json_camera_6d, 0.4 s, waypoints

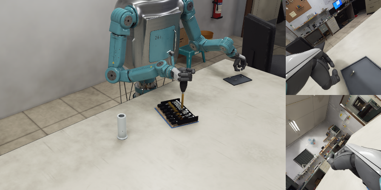R 252 -90 1431, 95 8 -31, -32 42 -85, 0, tips 36 63 103, 19 34 72, 5 33 71. L 614 -150 1953, 12 92 36, -82 30 -49, 2, tips 18 -34 106, 19 -60 108, 6 -43 74. Base. Camera 823, 0 -88 -48
{"right": {"position": [0.252, -0.090, 1.431], "rotation": [-0.066, -0.905, -0.420, -0.317, 0.418, -0.851], "gripper": 0.000, "thumb": [0.036, 0.063, 0.103], "index": [0.019, 0.034, 0.072], "middle": [0.005, 0.033, 0.071]}, "left": {"position": [0.614, -0.150, 1.953], "rotation": [0.557, 0.242, -0.794, -0.822, 0.298, -0.486], "gripper": 0.002, "thumb": [0.018, -0.034, 0.106], "index": [0.019, -0.060, 0.108], "middle": [0.006, -0.043, 0.074]}, "base": [0.000, 0.000, 0.000]}

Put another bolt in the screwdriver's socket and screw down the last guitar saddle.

{"right": {"position": [0.252, -0.088, 1.433], "rotation": [-0.061, -0.905, -0.421, -0.317, 0.418, -0.851], "gripper": 0.000, "thumb": [0.034, 0.065, 0.101], "index": [0.022, 0.044, 0.056], "middle": [0.006, 0.044, 0.056]}, "left": {"position": [0.614, -0.150, 1.953], "rotation": [0.557, 0.242, -0.794, -0.822, 0.298, -0.486], "gripper": 0.002, "thumb": [0.018, -0.035, 0.107], "index": [0.019, -0.059, 0.108], "middle": [0.006, -0.044, 0.074]}, "base": [0.000, 0.000, 0.000]}
